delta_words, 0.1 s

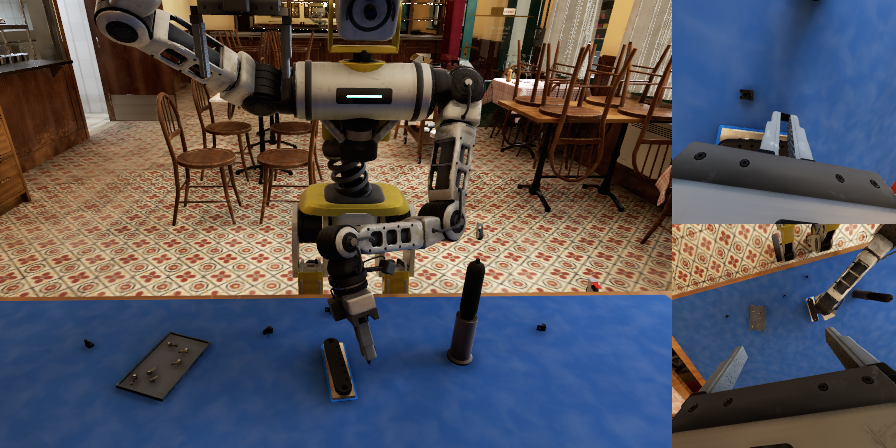R -135 72 672, 0 100 0, 100 0 4, 110. L 67 546 590, 27 92 -29, 23 -35 -91, 12. Base. Camera 588, 1 44 90, 100 -2 0

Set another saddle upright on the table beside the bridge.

L right 1 near 1 tipaway 5 cw 18 tipright 9 close 3 B500500500
